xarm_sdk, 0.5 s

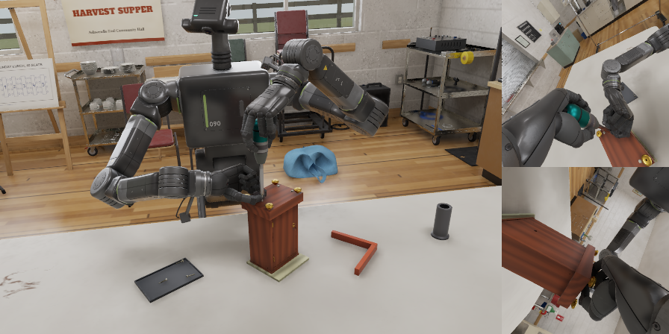R 495 53 205, 56 80 -20, -82 58 0, 0, tips 18 40 106, 19 53 107, 6 45 63, -11 43 56, -22 42 51. L 486 50 341, 4 -6 -100, -51 86 -8, 27, tips 15 -28 124, 24 -69 125, 6 -71 125, -10 -43 56, -22 -42 51. Base. Camera 1331 -71 654, -91 10 -40, 13 99 -5
right.set_servo_cartesian([495.3, 52.8, 205.0, -178.8, 78.3, -124.0])
right.set_gripper_position(0)
right.move_thumb(17.9, 40.5, 105.6)
right.move_index(19.4, 53.3, 107.3)
right.move_middle(6.2, 44.9, 62.6)
right.move_ring(-10.5, 42.6, 55.5)
right.move_little(-21.8, 42.2, 50.7)
left.set_servo_cartesian([486.3, 50.2, 341.0, -175.6, 0.2, -149.2])
left.set_gripper_position(242)
left.move_thumb(15.2, -27.8, 124.1)
left.move_index(23.8, -69.5, 125.0)
left.move_middle(5.9, -70.7, 125.1)
left.move_ring(-10.2, -42.8, 56.4)
left.move_little(-22.1, -41.6, 51.3)
base.move(0.0, 0.0, 0.0)

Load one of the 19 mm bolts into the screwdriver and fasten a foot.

right.set_servo_cartesian([495.3, 52.6, 205.4, -178.7, 78.3, -123.9])
right.move_thumb(18.9, 45.4, 103.1)
right.move_index(20.0, 48.6, 104.7)
right.move_middle(6.2, 44.9, 62.5)
right.move_ring(-10.8, 42.9, 55.2)
right.move_little(-21.1, 42.0, 50.9)
left.set_servo_cartesian([485.4, 48.2, 341.5, -175.7, 0.2, -130.8])
left.set_gripper_position(110)
left.move_thumb(17.2, -43.8, 119.2)
left.move_index(21.8, -63.5, 124.0)
left.move_middle(6.7, -61.9, 122.3)
left.move_ring(-10.2, -43.1, 56.9)
left.move_little(-21.7, -41.4, 51.3)
base.move(0.0, -0.2, 0.0)
